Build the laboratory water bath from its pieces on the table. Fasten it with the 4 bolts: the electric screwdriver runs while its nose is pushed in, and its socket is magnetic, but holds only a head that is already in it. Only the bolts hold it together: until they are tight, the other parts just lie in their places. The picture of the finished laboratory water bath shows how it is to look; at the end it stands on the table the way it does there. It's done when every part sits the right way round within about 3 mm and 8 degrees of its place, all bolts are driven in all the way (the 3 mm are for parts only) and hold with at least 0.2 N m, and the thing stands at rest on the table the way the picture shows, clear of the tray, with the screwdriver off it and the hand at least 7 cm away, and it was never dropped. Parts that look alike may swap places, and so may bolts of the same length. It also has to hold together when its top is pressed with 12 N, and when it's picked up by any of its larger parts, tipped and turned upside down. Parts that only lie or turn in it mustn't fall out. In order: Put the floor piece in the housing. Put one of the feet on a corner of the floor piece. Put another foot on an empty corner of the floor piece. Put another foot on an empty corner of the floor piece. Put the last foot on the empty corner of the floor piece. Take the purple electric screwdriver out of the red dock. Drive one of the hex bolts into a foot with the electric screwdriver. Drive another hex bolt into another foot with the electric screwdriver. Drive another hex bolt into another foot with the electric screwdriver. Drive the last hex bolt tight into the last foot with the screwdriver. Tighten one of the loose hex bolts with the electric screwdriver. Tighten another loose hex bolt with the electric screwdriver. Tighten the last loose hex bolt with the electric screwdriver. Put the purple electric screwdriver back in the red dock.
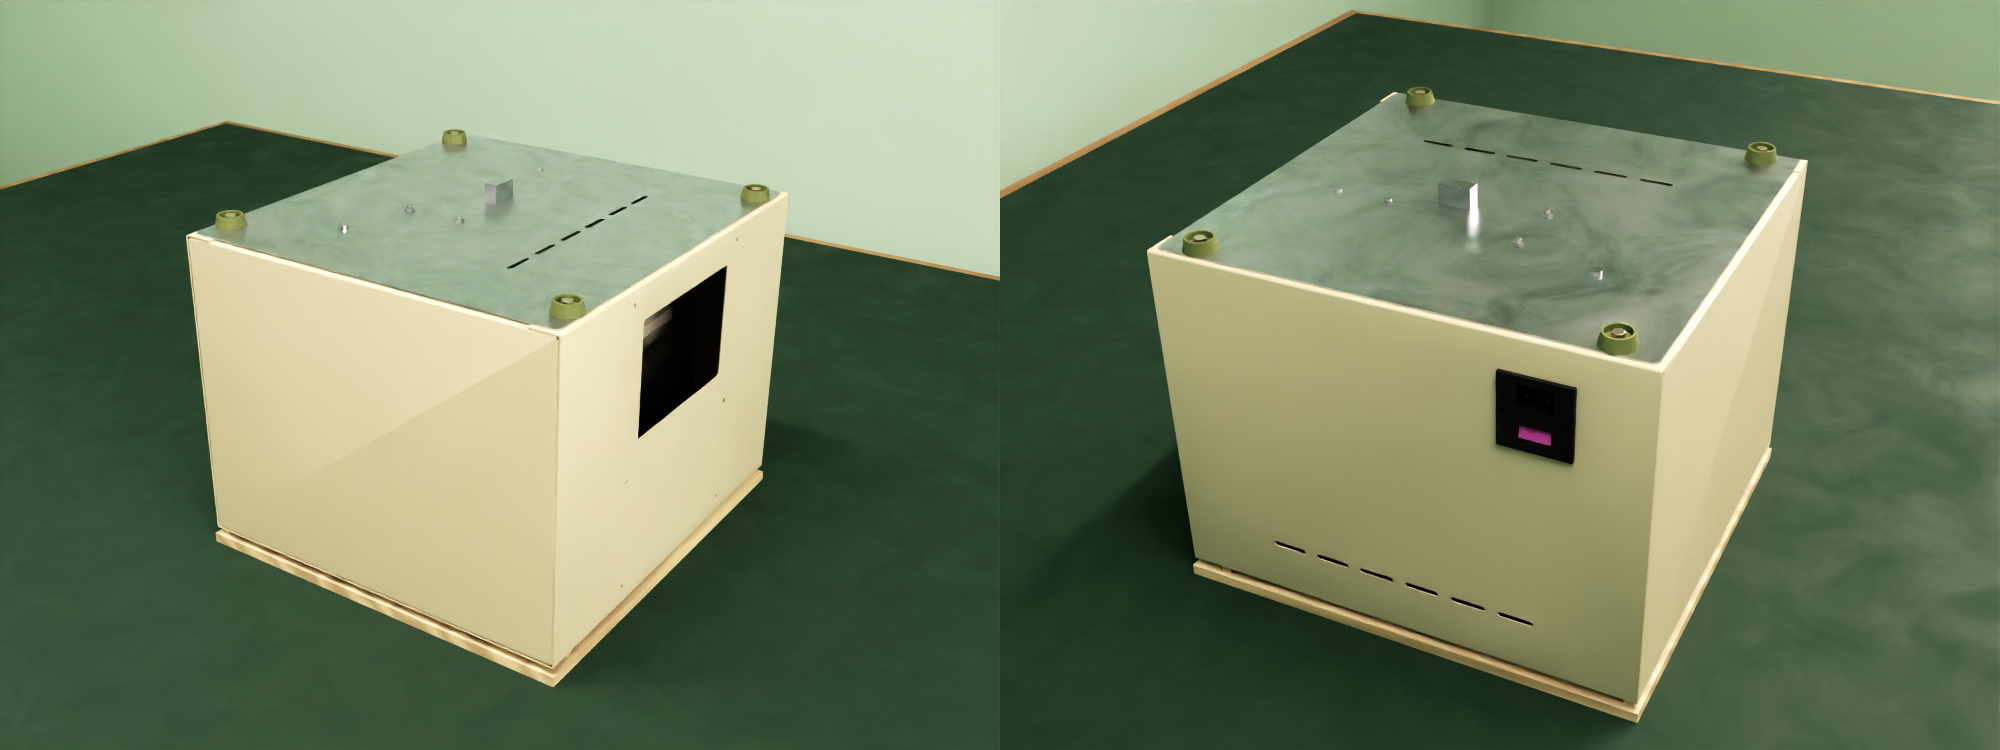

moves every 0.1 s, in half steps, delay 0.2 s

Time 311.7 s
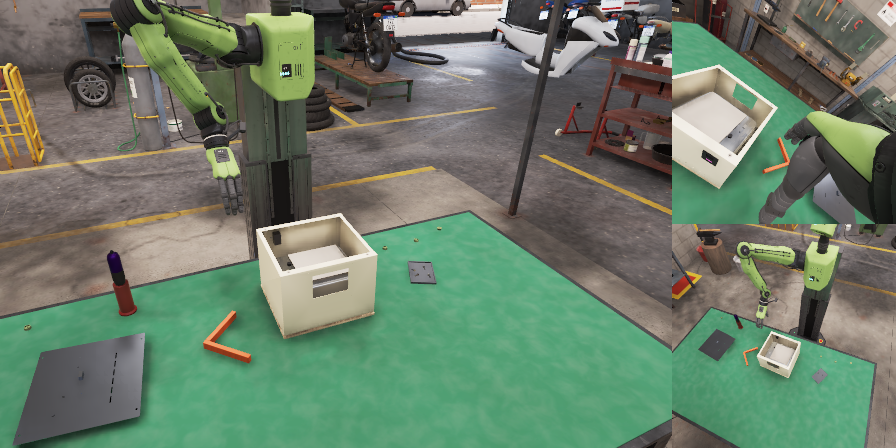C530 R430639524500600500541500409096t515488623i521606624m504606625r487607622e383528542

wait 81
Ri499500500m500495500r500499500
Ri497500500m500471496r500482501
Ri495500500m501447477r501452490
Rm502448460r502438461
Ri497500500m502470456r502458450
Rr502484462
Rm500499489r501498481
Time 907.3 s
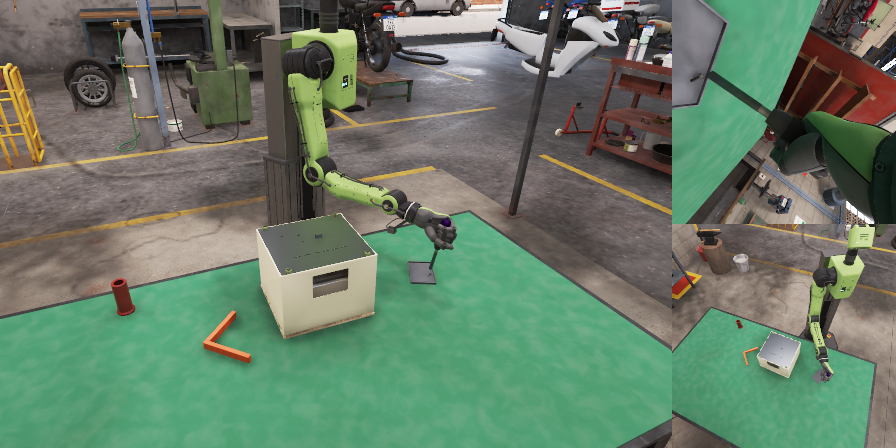C530 R579678528528514405594515530000t535564602i520538567m506537567r491534561e484654607

R500508503
R500506503r499510493
R500508500501500501500m499508495
R500510497
R493508496
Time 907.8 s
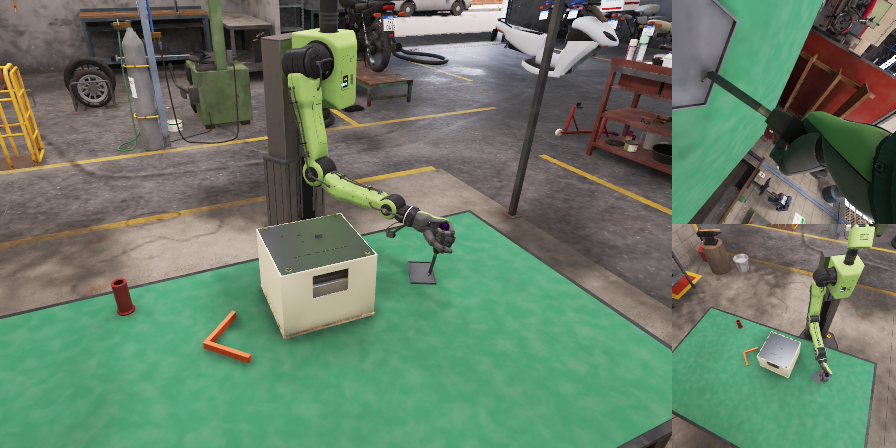C530 R579679528528514405594514530000t535564602i520538567m506537567r491534561e484654606

R485506493
R479502490
R473504490500502500500
R470504487r499509492
R472502486
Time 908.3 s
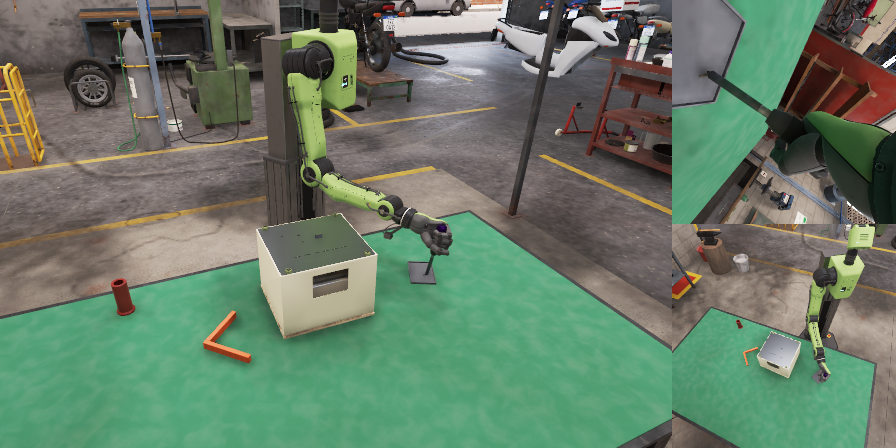C530 R576680526527515405595514529000t535564602i520538567m505537567r491534561e483654606

R472502486
R472502488499500501500
R476502490
R480502489497500500500m500508494
R485502490
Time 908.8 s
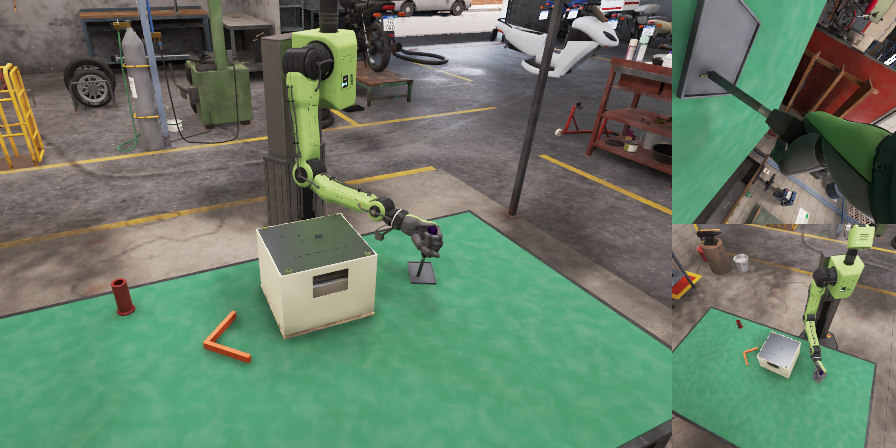C530 R568680523525515405595515528000t535564602i520538567m505537567r491534561e476654604

R487504493
R492504489
R493504484499500501500
R494504486
R493504490497500503500
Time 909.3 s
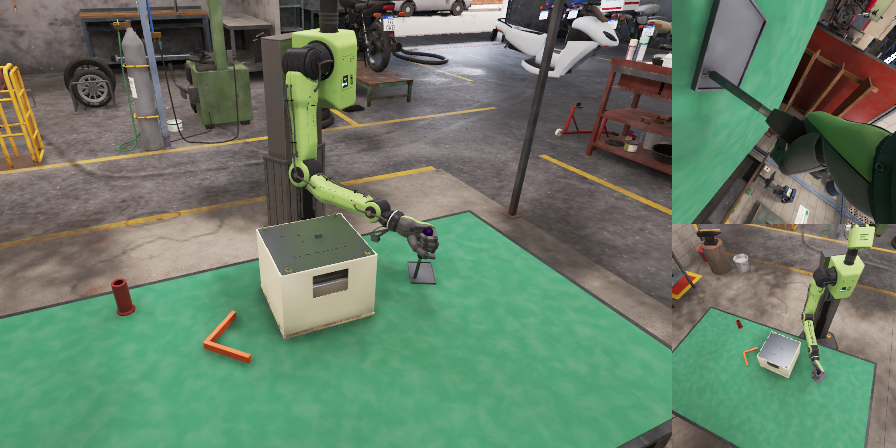C530 R565680520525515404595514527000t535564602i520538567m505537567r491534561e473653601

R492504497
R491502506
R491502508497498503500i501508490
R493504507
R494504506r498510493
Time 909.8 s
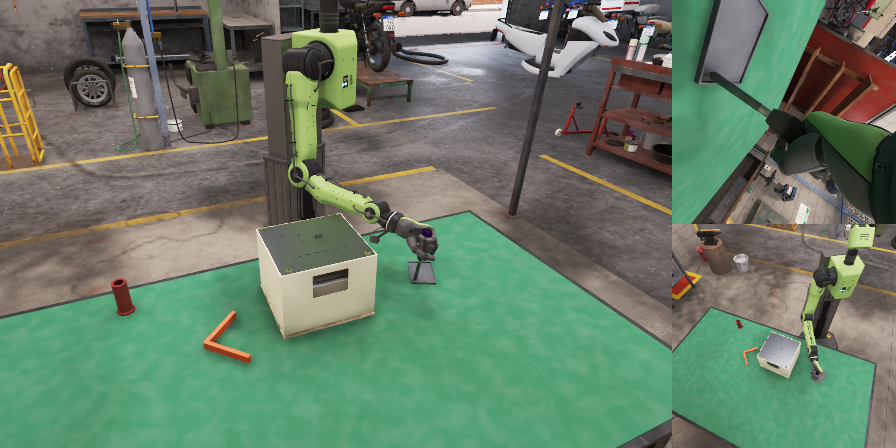C530 R564680519525515404596513527000t535564602i520538567m506537567r491534561e472653601

R494504503
R496504504r499510494
R497502508
R496498510
R496494510
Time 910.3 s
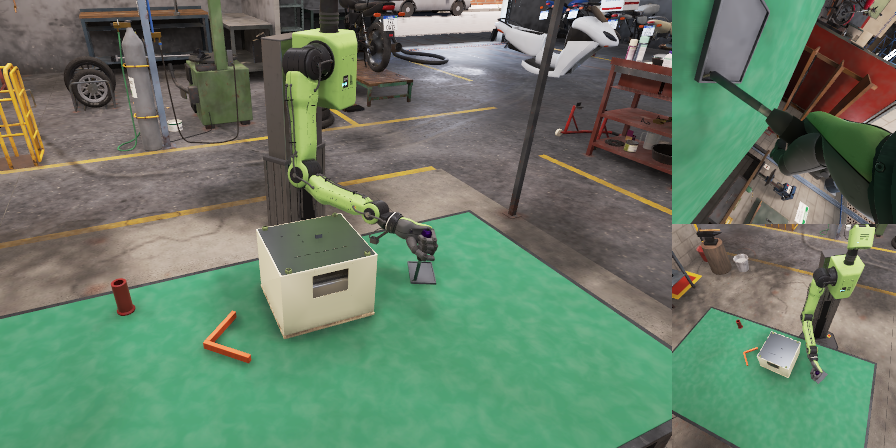C530 R564680518525515404596512526000t535564602i520538567m506537567r491534561e472653600

R496490510
R499486510
R503488506
R501494504
hold
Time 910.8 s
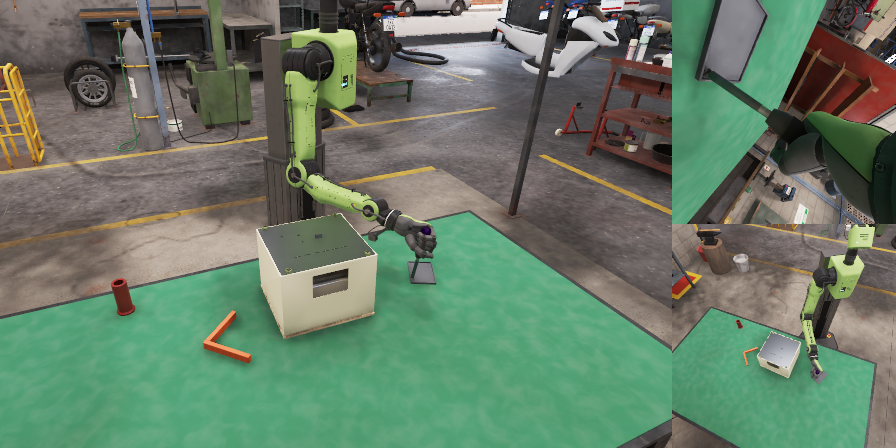C530 R564677519525514404595515527000t535564602i520538567m505537567r491534561e471653601

hold
hold
Ri500508489
R501498501
hold
hold
Rm500508495
hold
Rr499509492
Ri501508489
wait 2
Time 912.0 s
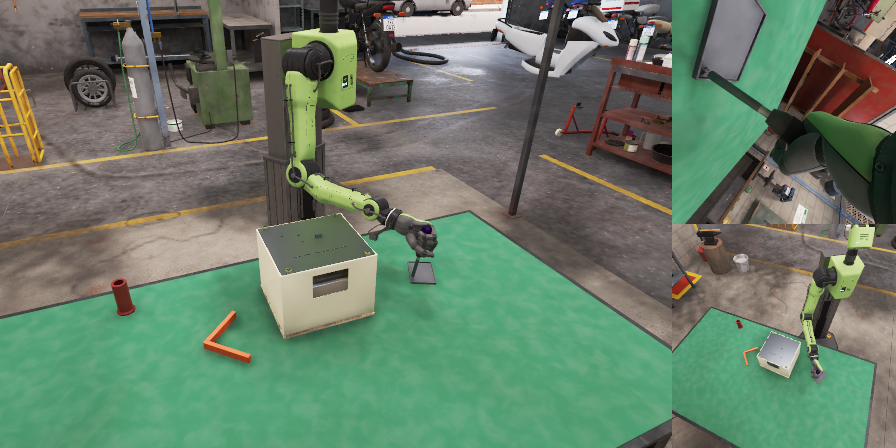C530 R564677519525514404595515527000t535564602i520538567m505537567r490534561e471653601

hold
hold
hold
hold
hold
Ri501508490m500508494r499510493
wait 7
R500496503
R504476504
R511454506501500499500
R520436511
R523430514
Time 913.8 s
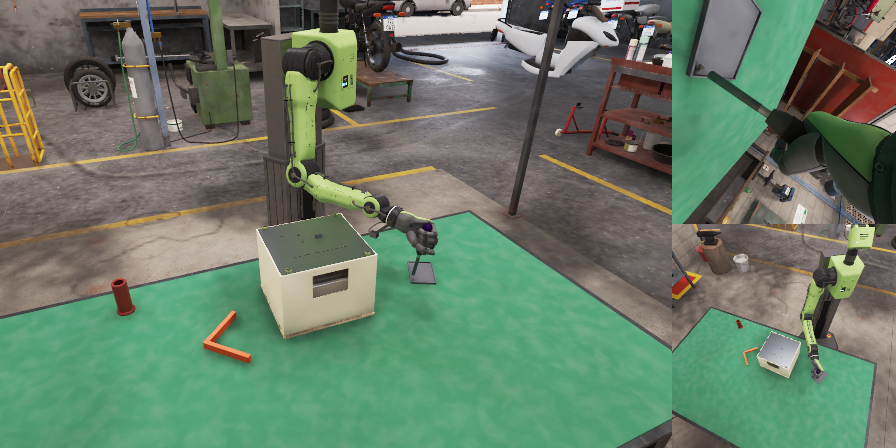C530 R565674520525514404595515527000t535564602i520538567m506537567r490534561e471653601

R511434511496498504500r500510493
R499446507491498508500
R494470503493498507500
Rm500508495
hold
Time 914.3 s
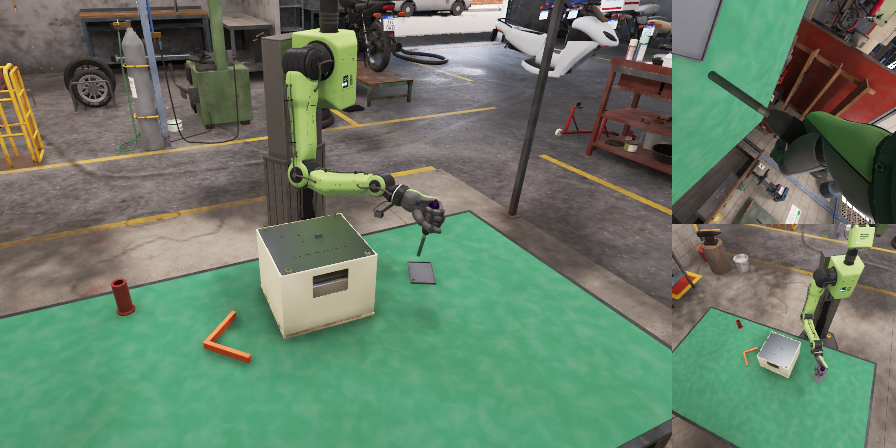C530 R567658522525511404594519527000t535564602i520538567m506537567r491534561e472653600

hold
hold
B500500502
R508500509r499510493 B500500510
R525500520500498500500 B500500524
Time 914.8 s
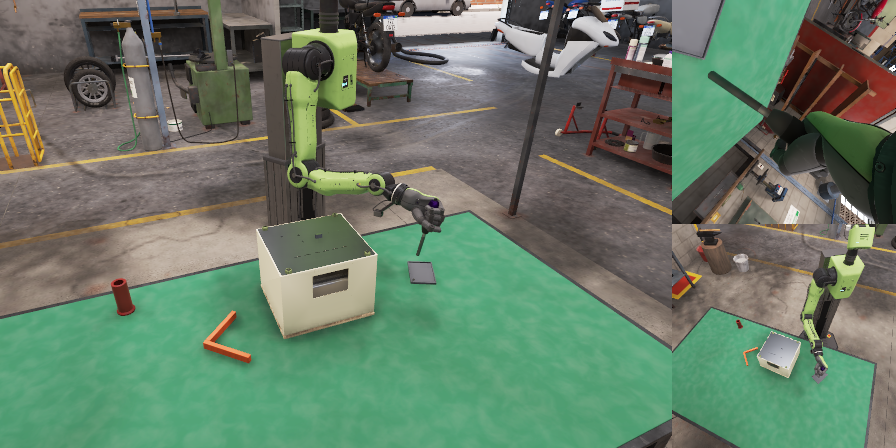C530 R567657522525510404594519527000t535564602i520538567m506537567r491534561e472653600

R545500531500496500500 B500500539
R556498543500494500500 B500500551
R555498547500494500500 B500500560
R543498544501494501500 B500500566
R532498538r498509492 B500500571
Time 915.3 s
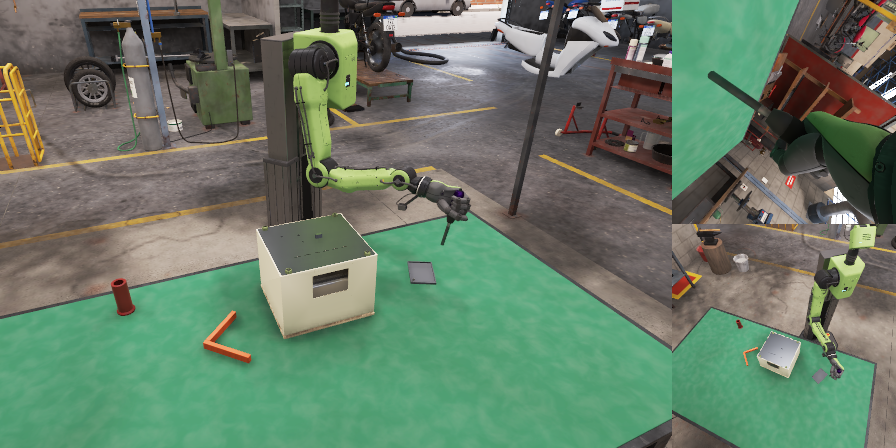C530 R595657542541509409589519542000t535564602i520538567m506537567r491534561e487654606

R524498530500496500500 B500500573
R513500521 B500500572
R503498509 B500500568
R494498494m499508494 B500500561
R486498480501502501500 B500500552
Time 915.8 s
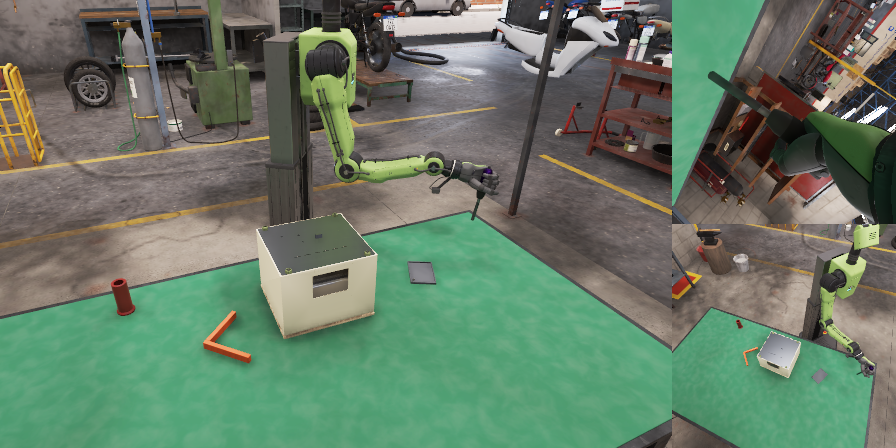C530 R632657590568509427571520568000t535564602i520538567m506537567r490534561e512654620

R480500466501504501500r500510493 B500500540
R478500452501504499500 B500500527
R472498440501506499500 B500500513
R471498436501506501500
R474500445501504501500m500508495
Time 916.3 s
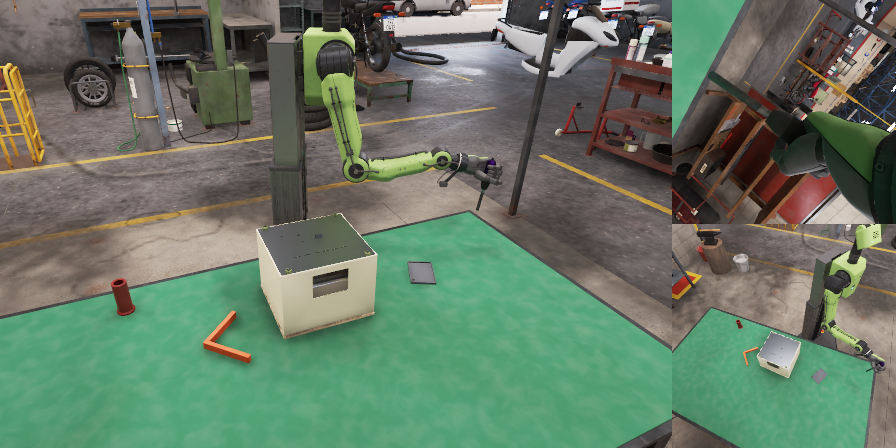C530 R638658601575509434563519575000t535564602i520538567m505537567r491534561e515654618

R483496463i500509490
R493498482501502501500
hold
R500498500
hold
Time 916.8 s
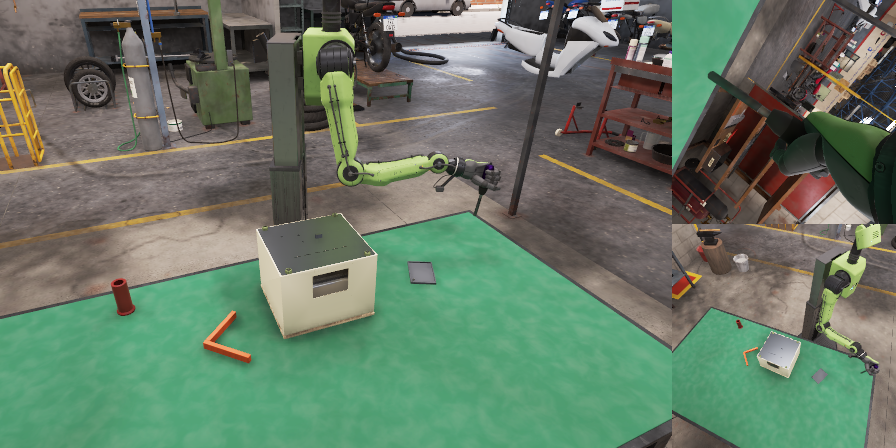C530 R633658591573510432566519573000t535564602i520538567m505537567r491534561e510653607

hold
hold
hold
Rm501508495
Ri501508490
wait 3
Rr499510493
Rm499508495
R496500499499500501500
R482512490487498504500
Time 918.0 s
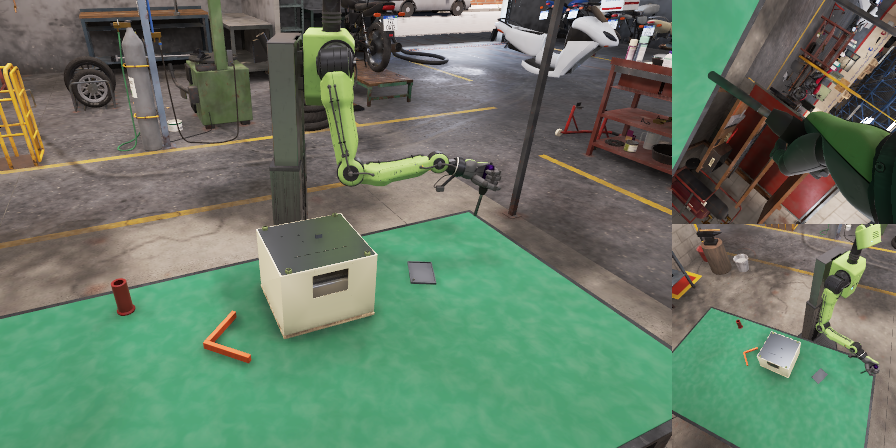C530 R633657591573510432566519573000t535564602i520538567m506537567r491534561e511653606

R468524481476496510500
R461528477472494511500
R461526477469492511500
R459528478469492511500
R461528477470492512500
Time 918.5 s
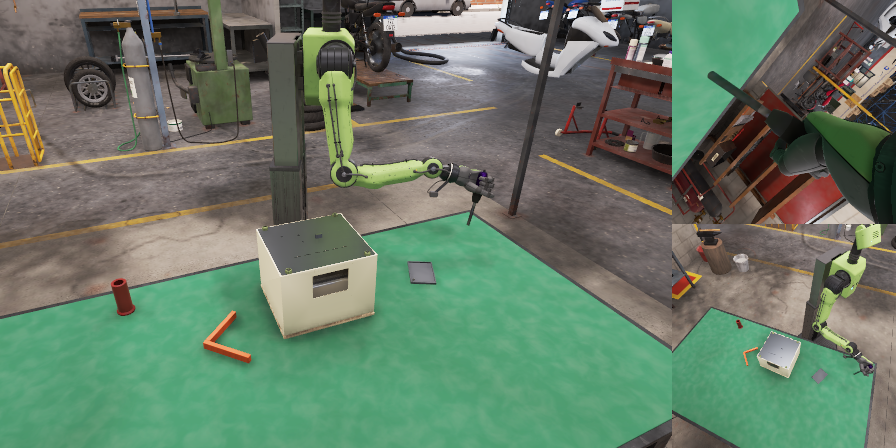C530 R625663586575501434560539569000t535564602i520538567m505537567r491534561e503653602

R461526477470492512500
R461524477470492512500
R459526478472492514500i501509491
R459528478472492514500
R458528480472490514500m500508494
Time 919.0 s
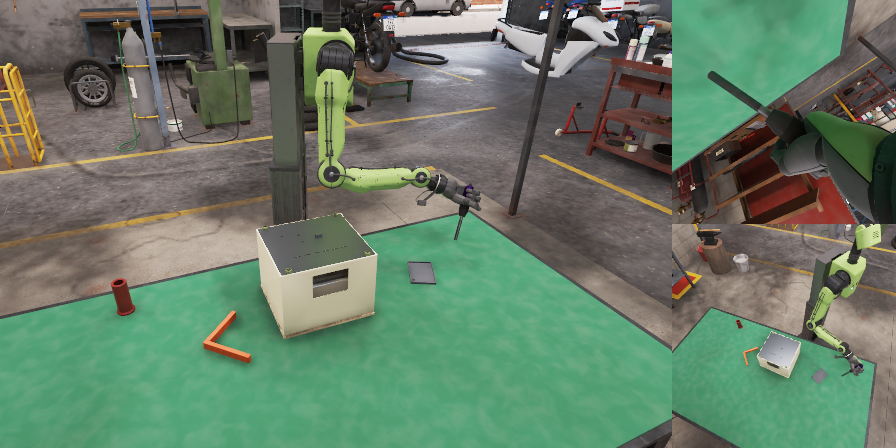C530 R615669580580492440551562560000t535564602i520538567m505537567r491534561e494651596

R458528480472490514500
R459528478473490515500i501508490
R458530480473490515500
R455532480473488515500
R452534477473488515500
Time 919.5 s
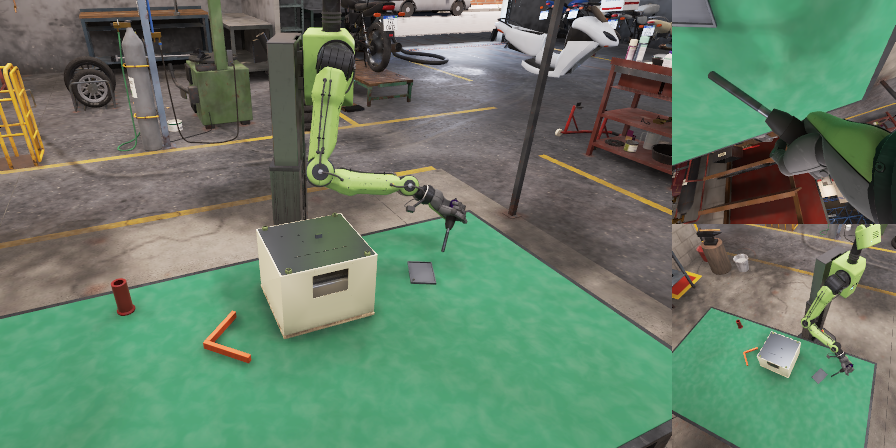C530 R603678574587488453534584543000t535564602i520538567m505537567r491534561e483646589

R446540477474488520500
R444546480477490520500
R448546484483492517500r498509492
R455544491491496514500
R465536495497500511500
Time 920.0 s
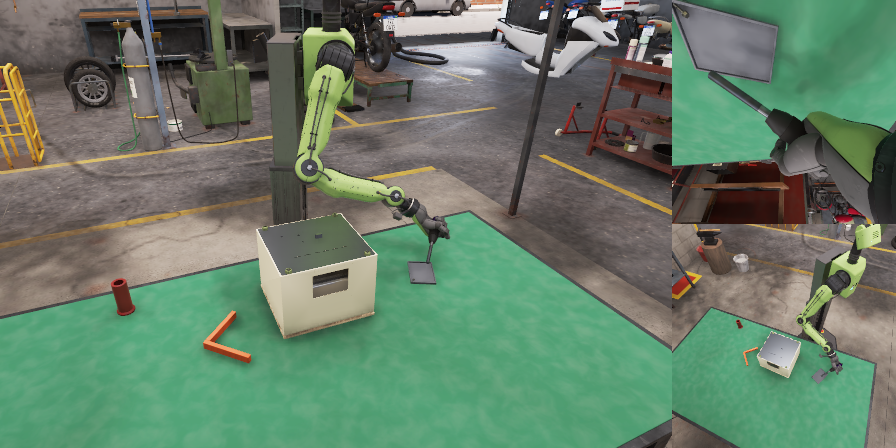C530 R590690568593493464517595525000t535564602i520538567m505537567r490534561e475642584

R475528500
R484516501501500504500
R493504501500500503500r500510492
Ri501508490m501508495
hold
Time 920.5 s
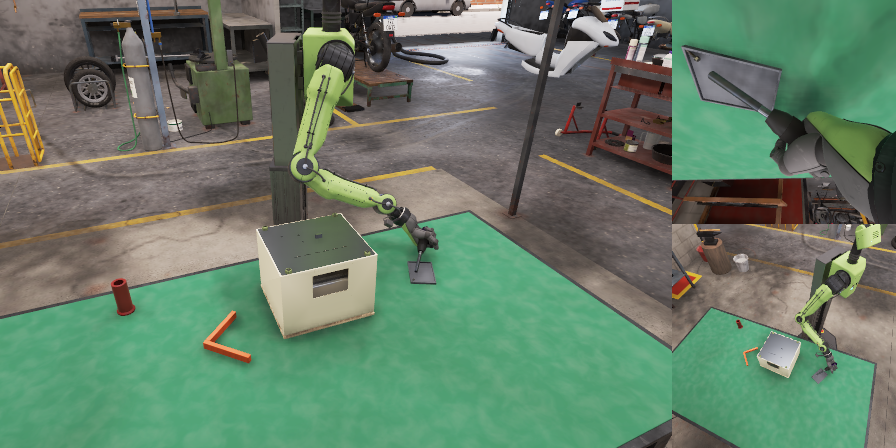C530 R584697568593497464512596524000t535564602i520538567m505537567r490534561e472642585

hold
hold
hold
Rm499508494
Rr499510493
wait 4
Rm500508495
hold
hold
R497502500
R496510496
R494516494499500501500
R494514494
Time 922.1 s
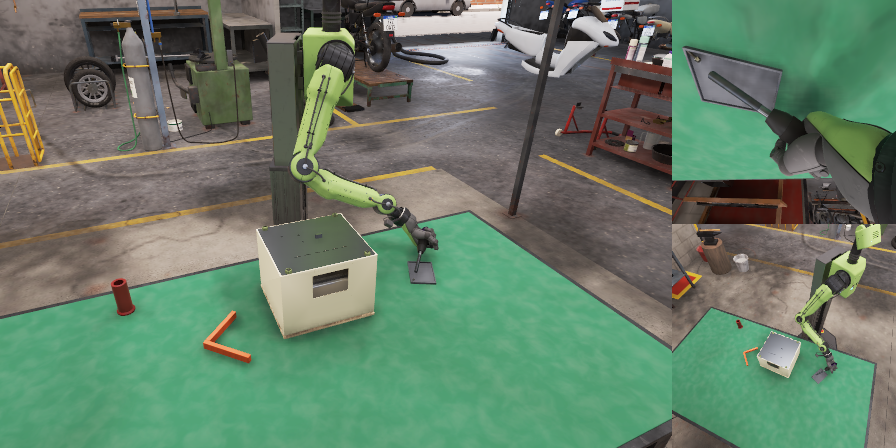C530 R584698567593498464512596524000t535564602i520538567m506537567r491534561e473642585

R494510497500500503500
R494506500
R494504500
Ri500508489
R497500500
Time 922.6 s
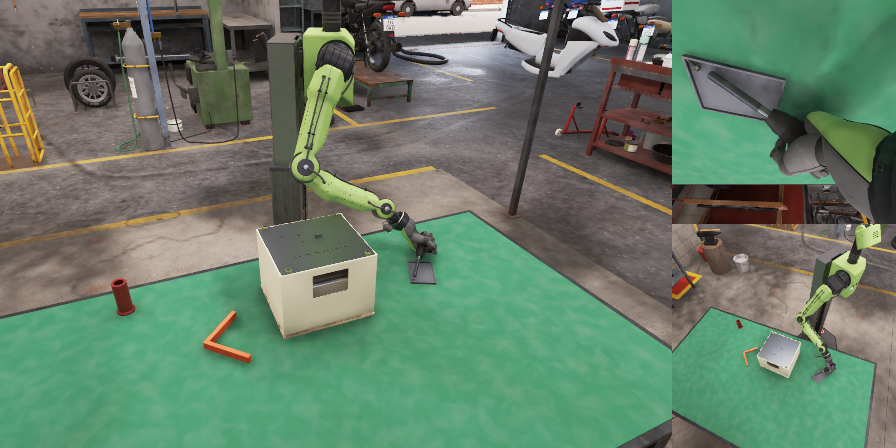C530 R583700566593498464511597523000t535564602i520538567m505537567r491534561e473642586

R499500499
hold
hold
Ri501508490
hold
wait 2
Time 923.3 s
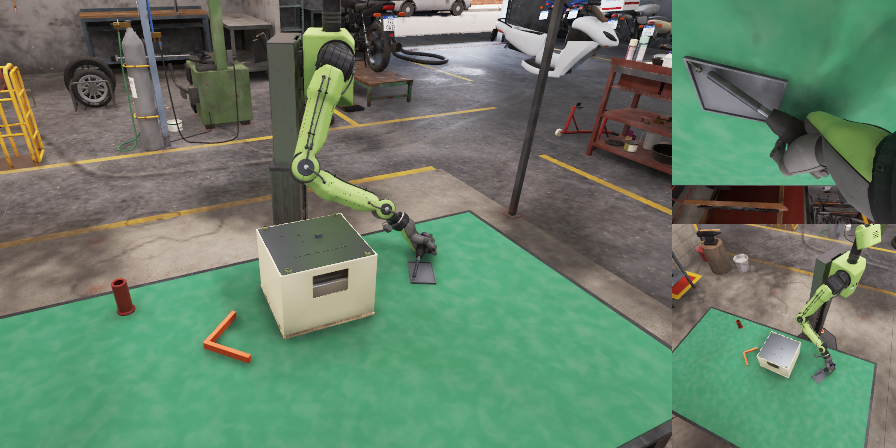C530 R583701566593498464511597523000t535564602i520538567m505537567r490534561e473643586

hold
Rm500508494
hold
hold
hold
hold
hold
hold
hold
hold
Rr499509492
hold
hold
hold
hold
hold
Rm500508495
hold
hold
Ri501509491
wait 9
Ri502508490
hold
hold
hold
hold
hold
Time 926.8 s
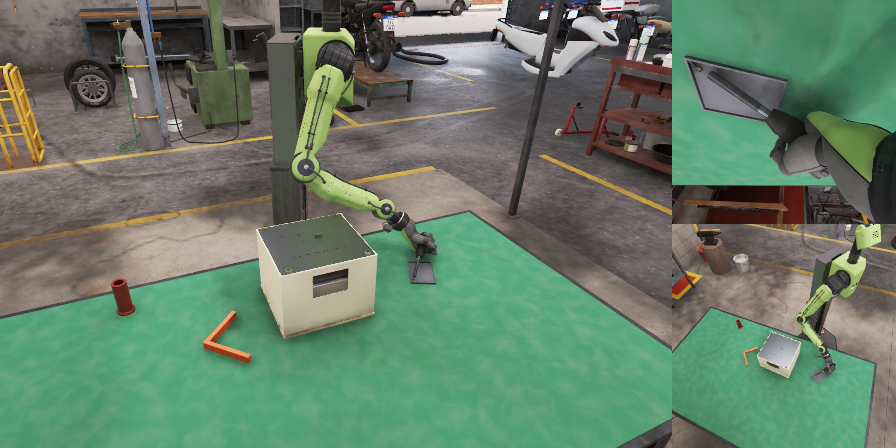C530 R583701566593498464511597523000t535564602i521538567m506537567r490534561e473643586

Ri501509491r500510493
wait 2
R497498503i500509490
R497490503m500508495
R499482507503498497500
R503476517503498497500
R507478524i501508490
R505486520r499509492
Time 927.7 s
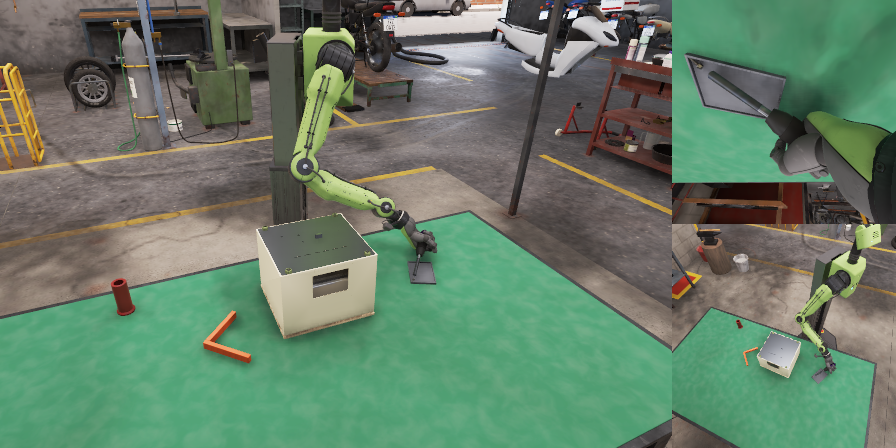C530 R583698567594497465512596524000t535564602i520538567m506537567r491534561e472642585

hold
R499496501
hold
R499498501
hold
